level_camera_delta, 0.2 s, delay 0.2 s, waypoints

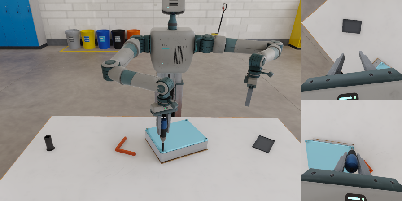R 61 682 975, -1 100 1, -92 0 -38, 37. L 584 636 1211, -1 100 0, -43 0 -90, 60. Base. Camera 896, 0 46 89, 100 1 0

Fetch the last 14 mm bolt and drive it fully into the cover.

R500505500500498501463 L500500499500499500500 B499501501
